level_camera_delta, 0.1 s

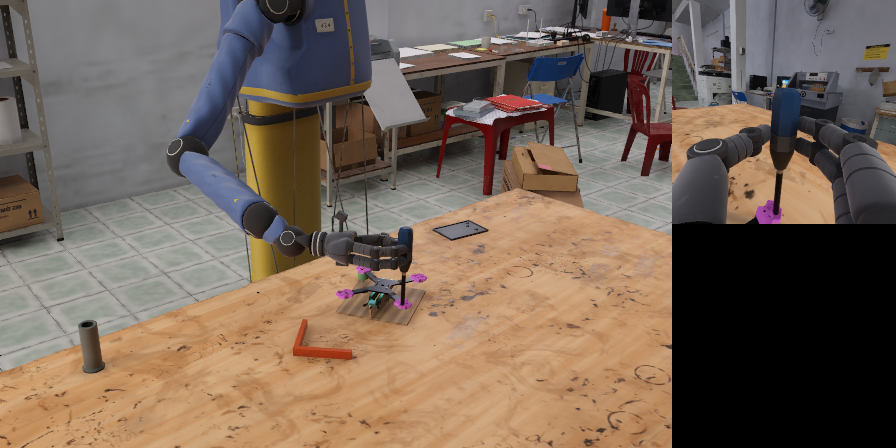R 149 701 1541, 97 -1 -23, -23 -3 -97, 28, tips 0 -26 176, 15 24 178, -15 24 178. Base. Camera 893, 0 38 93, 100 0 0

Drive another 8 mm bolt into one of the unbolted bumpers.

R500505501500500501485t500522492i500481494m500483494 B500500500
